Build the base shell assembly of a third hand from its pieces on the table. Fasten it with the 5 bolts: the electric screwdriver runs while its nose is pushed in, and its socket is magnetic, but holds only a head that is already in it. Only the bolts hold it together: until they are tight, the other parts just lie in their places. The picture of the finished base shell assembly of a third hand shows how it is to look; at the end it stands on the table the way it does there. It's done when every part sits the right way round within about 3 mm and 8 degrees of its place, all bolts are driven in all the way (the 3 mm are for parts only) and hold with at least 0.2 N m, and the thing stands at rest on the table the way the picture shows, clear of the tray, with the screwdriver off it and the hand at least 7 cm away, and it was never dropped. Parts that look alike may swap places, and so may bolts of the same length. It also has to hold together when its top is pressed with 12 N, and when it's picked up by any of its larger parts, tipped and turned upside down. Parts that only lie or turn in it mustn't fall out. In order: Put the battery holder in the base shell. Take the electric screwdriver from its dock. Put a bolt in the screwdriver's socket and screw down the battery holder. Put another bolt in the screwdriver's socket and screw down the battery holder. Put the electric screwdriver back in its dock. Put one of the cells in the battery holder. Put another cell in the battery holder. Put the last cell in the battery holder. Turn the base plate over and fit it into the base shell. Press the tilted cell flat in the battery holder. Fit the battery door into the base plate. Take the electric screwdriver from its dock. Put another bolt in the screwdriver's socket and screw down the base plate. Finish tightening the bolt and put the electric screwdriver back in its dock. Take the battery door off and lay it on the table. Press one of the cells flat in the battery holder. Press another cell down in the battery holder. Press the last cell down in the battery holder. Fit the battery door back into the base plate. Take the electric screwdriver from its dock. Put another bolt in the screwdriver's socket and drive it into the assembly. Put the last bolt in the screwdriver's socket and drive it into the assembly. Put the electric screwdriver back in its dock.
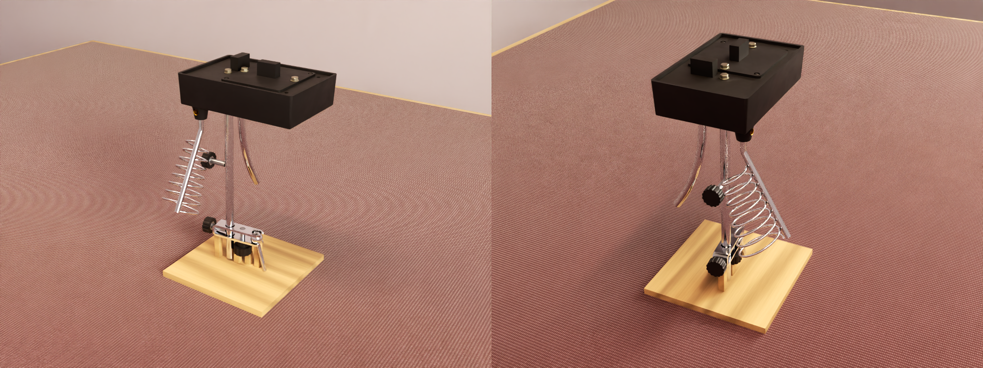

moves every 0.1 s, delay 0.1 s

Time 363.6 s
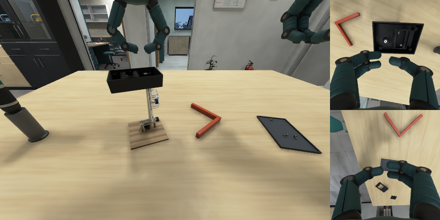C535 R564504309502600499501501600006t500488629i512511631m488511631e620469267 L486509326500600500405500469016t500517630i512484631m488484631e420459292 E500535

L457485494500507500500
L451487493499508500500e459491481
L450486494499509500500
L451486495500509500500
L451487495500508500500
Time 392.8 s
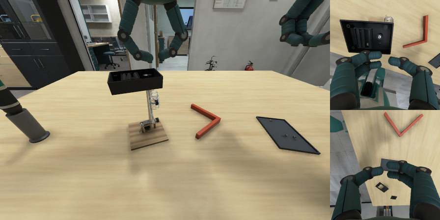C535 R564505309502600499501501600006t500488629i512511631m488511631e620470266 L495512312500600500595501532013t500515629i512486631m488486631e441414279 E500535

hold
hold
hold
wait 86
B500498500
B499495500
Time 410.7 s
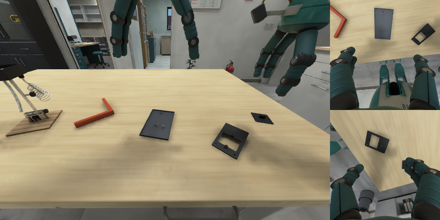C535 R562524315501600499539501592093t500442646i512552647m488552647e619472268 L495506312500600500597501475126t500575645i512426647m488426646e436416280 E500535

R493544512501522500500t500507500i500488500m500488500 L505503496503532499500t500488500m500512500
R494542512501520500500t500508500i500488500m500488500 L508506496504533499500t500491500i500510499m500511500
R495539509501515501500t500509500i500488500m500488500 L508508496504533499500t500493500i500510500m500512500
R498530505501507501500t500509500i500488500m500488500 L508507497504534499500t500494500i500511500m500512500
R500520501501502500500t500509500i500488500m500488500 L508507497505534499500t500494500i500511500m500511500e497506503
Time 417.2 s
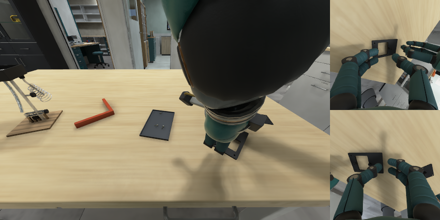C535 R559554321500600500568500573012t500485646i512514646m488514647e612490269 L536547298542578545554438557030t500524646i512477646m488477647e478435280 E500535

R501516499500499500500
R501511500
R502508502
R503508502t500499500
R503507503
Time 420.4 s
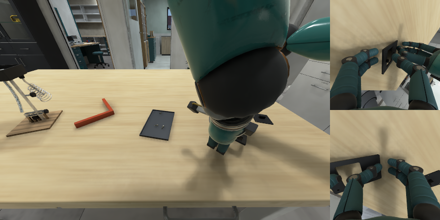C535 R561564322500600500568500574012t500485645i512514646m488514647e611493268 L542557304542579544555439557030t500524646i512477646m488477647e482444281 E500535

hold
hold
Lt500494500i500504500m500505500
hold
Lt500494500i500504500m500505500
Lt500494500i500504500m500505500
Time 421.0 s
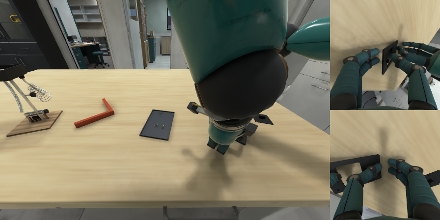C535 R561563322500600500568500574012t500485645i512514646m488514647e611493268 L542557304542579544555439557022t500519646i512480646m488481647e482445281 E500535

Lt500494500i500504500m500505500
Lt500494500i500504500m500505500
Lt500494500i500504500m500505500
Lt500494500i500504500m500505500
Lt500494500i500504500m500505500
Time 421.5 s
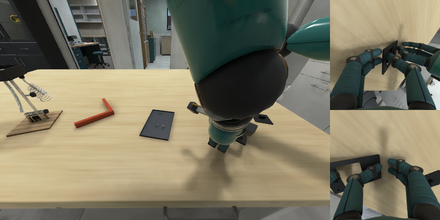C535 R561563322500600500568500574012t500485645i512514646m488514647e611493268 L542557304542579544555439557008t500511646i512486646m488487647e482445281 E500535

Lt500500499i500505500m500505500
Lt500501499m500501500
Li500505500
Rt500492502 Li500505500
Lt500497499i500501499m500503499
Lt500493498i500503498m500506498
Rt500493502 Lt500489496i500506497m500509497
Lt500489495i500508496m500509496
Li500509496m500510496
R499501499
R501492501t500494502 Lt500491496
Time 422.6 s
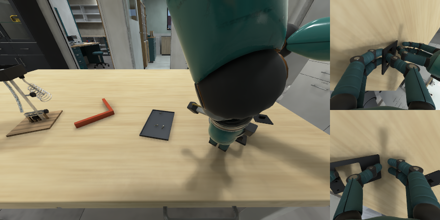C535 R561563322500600500568500574013t500484645i512514646m488514647e611493268 L542557304542579544555439557000t500509645i512491646m488491647e482445281 E500535

R503480503 L500499500
R504466505t500500501 L500492500
R504456503t500505499 L500484499
R505449503 L500480499
R504448502 L500480500
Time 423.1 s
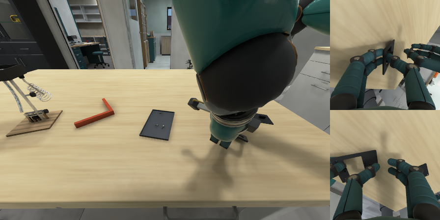C535 R562553323500600500568500574018t500480647i512514646m488514647e613487269 L542554304542579544555439557000t500509645i512492646m488492647e482441280 E500535

R503448502t500502499 L500479500m500507497
R502449502e502473505 L500480500
R504449500 L501480500t500490495i500506498e501481491
R509449497 L501482501t500489495i500505499
R516452491 L501488500i500504499
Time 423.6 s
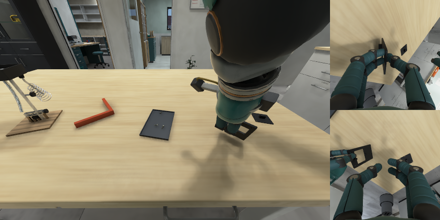C535 R565521324500600500568500574013t500485646i512514646m488514647e616472271 L542542304542579544555439557000t500509645i512494645m488493646e481430277 E500535

R523460484e517475483
R529467478e522471474 Li500505498
R531473473 Lm500508497
R527480475
R520487482
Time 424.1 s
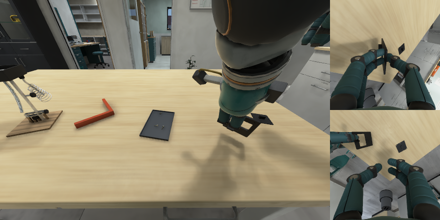C535 R576501316500600500568499574012t500485646i512514646m488514647e625459259 L542539304542579544555439557000t500509645i512493646m488493646e481428275 E500535

R511493491
L500499501
hold
hold
hold
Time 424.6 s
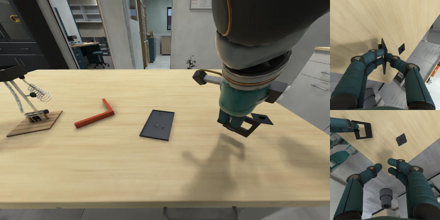C535 R583496309500600500568500574012t500485646i512514646m488514647e629456253 L543540304542579544555439557000t500509645i512493646m488493647e482428275 E500535

R500500500
hold
Li500504499
hold
hold
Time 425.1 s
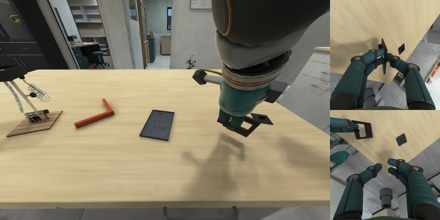C535 R583496310500600500568500574012t500485646i512514646m488514647e629456253 L542539304542579544555439557000t500509645i512493646m488493647e482428275 E500535

Li500505498
hold
hold
hold
hold
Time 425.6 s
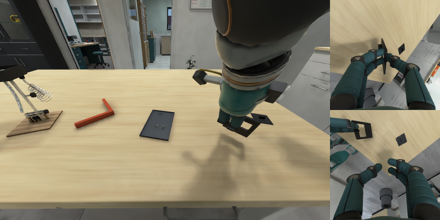C535 R583496310500600500568500574012t500485646i512514646m488514647e629456253 L542539304542579544555439557000t500509645i512493646m488493647e482428275 E500535

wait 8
Lm500509496
hold
Li500504498
Li500504499
hold
hold
hold
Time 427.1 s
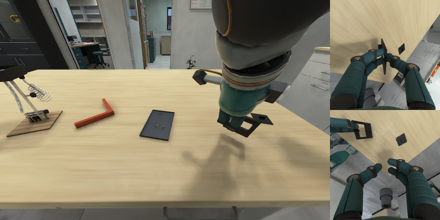C535 R583496310500600500568500574012t500485646i512514646m488514647e629456253 L542540304542579544555439557000t500509645i512493646m488493646e482428275 E500535

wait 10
Rt500499501i500502501m500502501
Rt500487504i500513504m500513504
Rt500469506i500531505m500534505
Rt500451502i500549502m500545502
Rt500454497i500548497m500544497
Ri500533494m500532494
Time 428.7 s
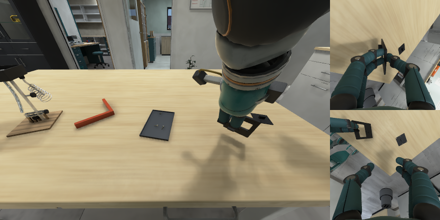C535 R583496310500600500568500574068t500457652i512541652m488542652e629456253 L542540304542579544555439557000t500509645i512493646m488493646e482428275 E500535

Rt500483494
Rt500492497
Ri500502499 Lt500489494
Rt500499500
Rt500501500
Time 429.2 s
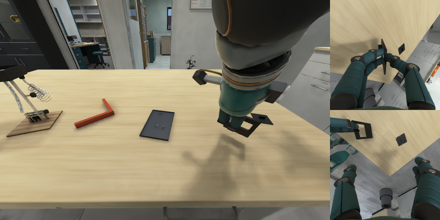C535 R583496310500600500568500574126t500424645i512574646m488573647e629456253 L542540304542579544555439557000t500509645i512493646m488493646e482428275 E500535

hold
Lt500489495
hold
Li500505498
hold
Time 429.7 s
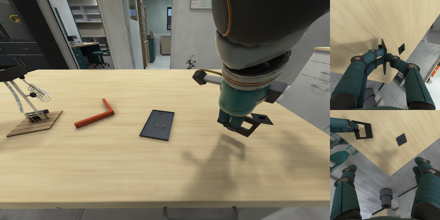C535 R583496310500600500568500574126t500425645i512574646m488574647e629456253 L542540304542579544555439557000t500509645i512493646m488493646e482428275 E500535

hold
hold
L498499500499499499500
L490497500495494497500
L480493500491489494500
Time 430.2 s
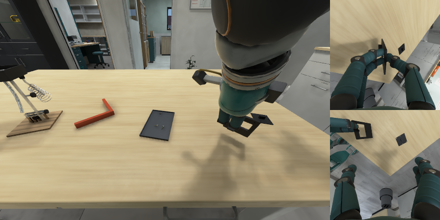C535 R583496310500600500568500574126t500425645i512574646m488574647e629456253 L542539304542579544554439558000t500509645i512493646m488493646e481428275 E500535

L471489502487483490500
R497500500500501500500t500505500i500495500m500496500 L465487503483479488500
R488502500499503503500t500512500i500487500m500488500 L462486503481477488500
R476505500498506507500t500512500m500488500 L461486503481477488500i500504499
R464509501498509511500t500510500i500489500m500489500 L461486503481477489500
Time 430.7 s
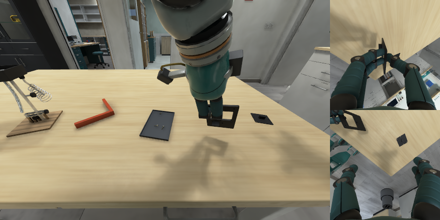C535 R581497310499600499569502572121t500430646i512568647m488569647e628456254 L526534305543583537520452585000t500509645i512493646m488493646e458425283 E500535

R455512501497510514500t500507500i500489500m500489500 L462486503481476489500
R451512500497511515500t500506500i500488500m500489500 L462486503481476490500
R450510500497512516500t500505500i500488500m500489500e493512512 L461487503480476491500i500505498
R450509500497512516500t500506499i500488497m500489498 L462487502480476492500
R455510500497511515500t500507500i500488492m500489494 L465488501481477493500
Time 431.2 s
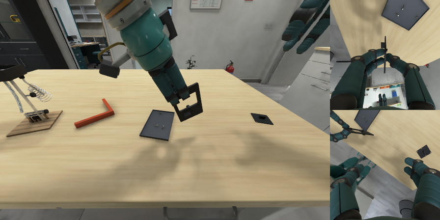C535 R556502310473596497579524557091t500443646i512550647m488551647e624463261 L505526306545585526471487595000t500508645i512492646m488493647e432419281 E500535

R469506501498507510500t500508500i500487487m500488489 L476490502487484495500
R484504500498504506500t500509499i500488487m500487486 L487495501493491497500
R490503500499503504500t500509495i500489491m500489489 L492498501496495499500
R491503500499502503500t500509492i500490496m500489494 L493497501497496499500
R491502500499502503500t500510488i500491498m500490498 L493497500497496499500
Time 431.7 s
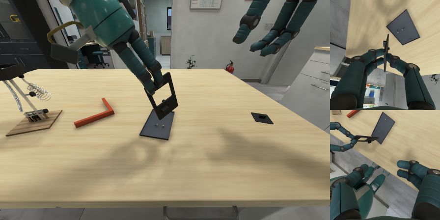C535 R540505310457590497580539545059t500455644i512530632m488531633e622468265 L493522307547586519446510584000t500508645i512492646m488493647e431409274 E500535

R491502500499502503500t500512488i500488500m500487500 L493497500496495499500e499496497
R491502500499502503500t500510492i500495500m500495500 L493497500496495499500e492500498
R490502501499502503500t500508496i500495500m500495500 L493497501496495499500e489501499
R490504500499502503500t500506499i500497500m500497500 L492499500496495499500
R491500500500502503500t500505500 L493495502497495499500e488500497
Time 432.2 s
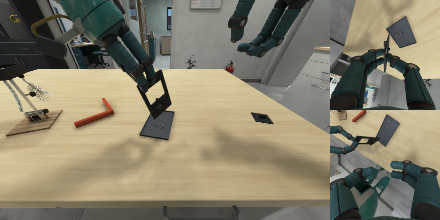C535 R535507310452588497579545541031t500471630i512519631m488519631e620471266 L489521307547587516440518578000t500508645i512492646m488493647e429407273 E500535

R487505499498503504500t500508500 L490498500494493498500t500490495
R479504500497504506500 L484494502491490497500e476503495
R473502501497505508500t500506500e491509506 L479489504490487497500
R470507499496505509500t500500499m500499500 L476493502489485498500e471504492
R464506500495507511500t500501499i500498499m500497499 L472488503486482498500e465505488
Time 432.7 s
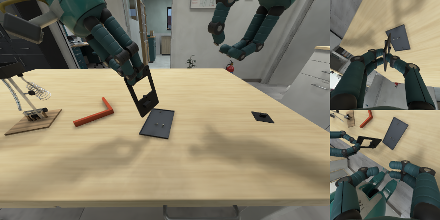C535 R525508310444583497577554534019t500480630i512516631m488517631e617474269 L482518308548587513429530564000t500508645i512492646m488493647e420407271 E500535

R456515499492508513500t500503498i500496498m500496498 L465492502480477497500e462511488
R451512501492509515500t500505498i500495498m500495498e480529510 L462487504480475497500i500507497
R451512500491509515500t500502501i500501501m500502501 L462486503481476497500e465509483
R452508500492509515500i500503501m500503501e477526504 L469485503484480497500e471508484
R452515500492508515500 L476496500487485498500e482510493
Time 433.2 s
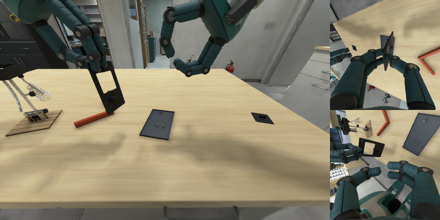C535 R501513310425566497565575515012t500484628i512513629m488513629e607488273 L463512309549587504414547519000t500508645i512491647m488493647e400412262 E500535

R457516501493507512500 L488500500492492499500
R462508503497505508500 L497493503
R470515499498502504500
R477513499
R488508500500501500500
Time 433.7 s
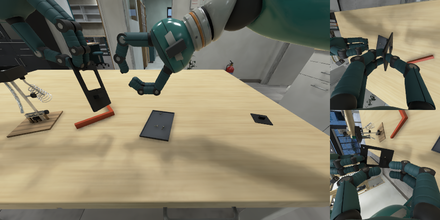C535 R478521311414551499551586500016t500483630i512516630m488516631e594501276 L457511310550587500413550500000t500508645i512491647m488493647e395415260 E500535

R496503500
hold
hold
hold
hold
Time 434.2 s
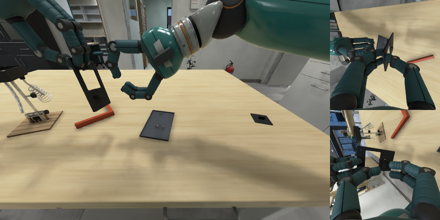C535 R475523311414551499551586500016t500483630i512516631m488516631e591502277 L457511310550587500413550500000t500508645i512491647m488493647e395415260 E500535

hold
hold
Lt500491496
Li500508497
hold
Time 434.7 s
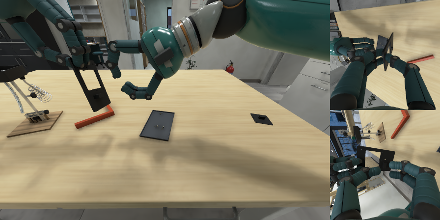C535 R475523311414551499551586500016t500483630i512516631m488516631e591502277 L457511310550587500413550500000t500508645i512491647m488493647e395415260 E500535

hold
hold
hold
hold
hold
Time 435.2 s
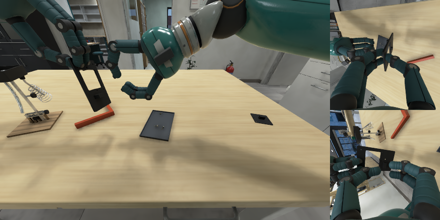C535 R475523311414551499551586500016t500483630i512516631m488516631e591502277 L457511310550587500413550500000t500508645i512491647m488493647e395415260 E500535

hold
hold
hold
Li500508496
hold
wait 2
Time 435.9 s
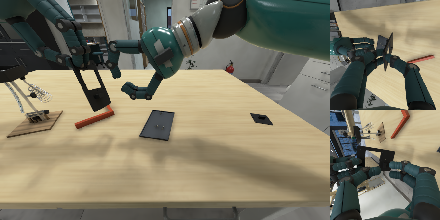C535 R475523311414551499551586500016t500483630i512516631m488516631e591502277 L457511310550587500413550500000t500508645i512492646m488493647e395415260 E500535

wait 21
Lt500492496
hold
Li500508496
Lt500491496
hold
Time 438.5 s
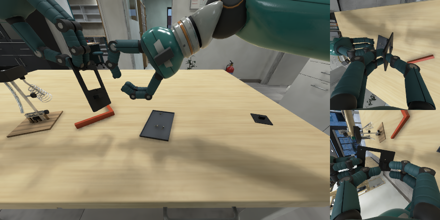C535 R475523311414551499551586500016t500483630i512516631m488516631e591502277 L457511310550587500413550500000t500509645i512492646m488493646e395415260 E500535

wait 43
Lt500492497
hold
hold
Lt500491496
hold
hold
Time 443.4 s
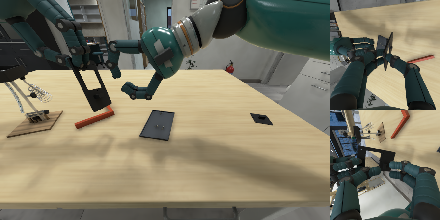C535 R475523311414551499551586500016t500483630i512516631m488516631e591502277 L457511310550587500413550500000t500509645i512492646m488493646e395415260 E500535

hold
hold
hold
hold
hold
hold
hold
hold
hold
hold
hold
hold
hold
hold
hold
hold
hold
hold
hold
hold
hold
Li500507497
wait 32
R499501498498500502500
R496504496494502506500
R494507493490503510500
R493509491487504513500
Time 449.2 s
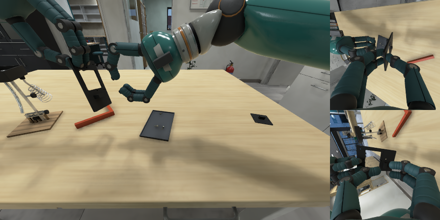C535 R474524310411545498545589494016t500483630i512516631m488516631e591505275 L457511310550587500413550500000t500509645i512492646m488493646e395415260 E500535

R491508491487504514500
R490508492489503512500
R489506495493502508500
R487505497497501504500
R490503498
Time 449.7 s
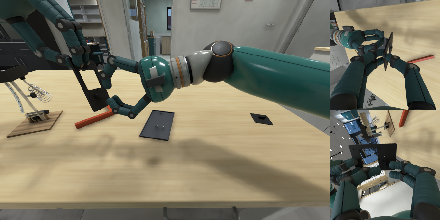C535 R468527306403526496526593474016t500483630i512516631m488516631e587519267 L457511310550587500413550500000t500509645i512492646m488493646e395415260 E500535

R495502499499500500500
hold
hold
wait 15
R498499500
R496499500501500499500
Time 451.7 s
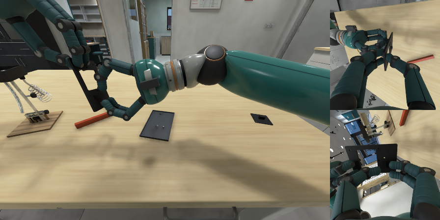C535 R466528305403525496525593473016t500483630i512516631m488516631e585520267 L457511310550587500413550500000t500509645i512492646m488493646e395415260 E500535

R494500500
R494501500
R495502500
R496501500
hold
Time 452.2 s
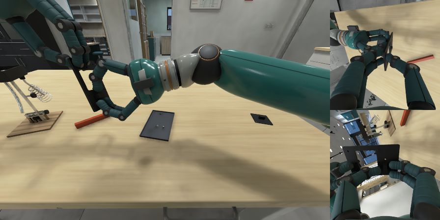C535 R463528305404526496526593474016t500483630i512516631m488516631e583519268 L457511310550587500413550500000t500509645i512492646m488493646e395415260 E500535

R499500500
Rt500503500i500498500m500498500
Rt500506500i500495500m500495500
hold
Rt500504500i500495500m500495500
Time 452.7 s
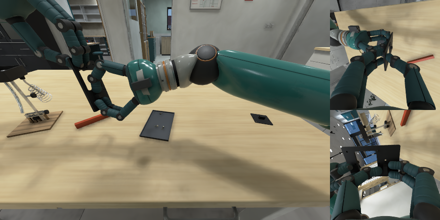C535 R463529306404526496526593474010t500487630i512513631m488513631e582519268 L457511310550587500413550500000t500509645i512492646m488493646e395415260 E500535

Rt500503500i500495500m500495500
Rt500498500i500500499m500495500
Rt500499499i500499499m500500499
R500500500t500502498i500498499m500499499
Rt500505497i500495498m500497498
